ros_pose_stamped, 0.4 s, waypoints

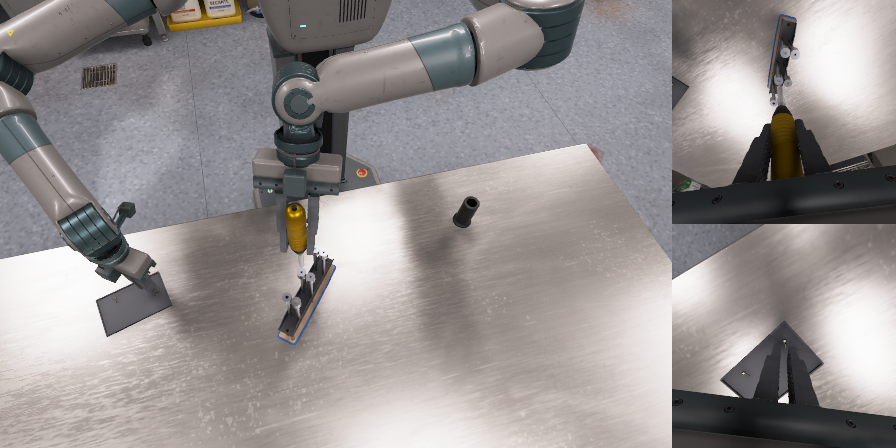R 484 -528 32, 0 1 -100, 58 81 1, 11. L 601 -183 297, 39 -14 -91, 34 94 0, 33. Camera 922 -217 922, -48 15 -87, 25 97 3
right_pose: {position: {x: 0.4837, y: -0.5279, z: 0.0323}, orientation: {x: 0.304, y: 0.953, z: 0.003, w: 0.000}}
right_gripper: {position: 0.0106}
left_pose: {position: {x: 0.6010, y: -0.1835, z: 0.2974}, orientation: {x: 0.169, y: 0.963, z: -0.034, w: 0.208}}
left_gripper: {position: 0.0332}

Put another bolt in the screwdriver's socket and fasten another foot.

right_pose: {position: {x: 0.4838, y: -0.5277, z: 0.0150}, orientation: {x: 0.331, y: 0.944, z: 0.002, w: 0.002}}
left_pose: {position: {x: 0.6008, y: -0.1834, z: 0.2984}, orientation: {x: 0.169, y: 0.963, z: -0.034, w: 0.209}}
left_gripper: {position: 0.0003}
